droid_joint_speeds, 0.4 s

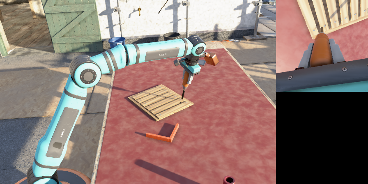R joints -22 26 68 17 87 -8, 826 383 176, -13 25 -96, -47 84 28, 34. Base. Camera 606 -870 832, -4 87 -49, 100 0 -8

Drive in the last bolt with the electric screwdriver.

[-0.14, 0.02, -0.06, -0.50, -0.02, 0.17, 0.78, 0.000, 0.000, -0.002]
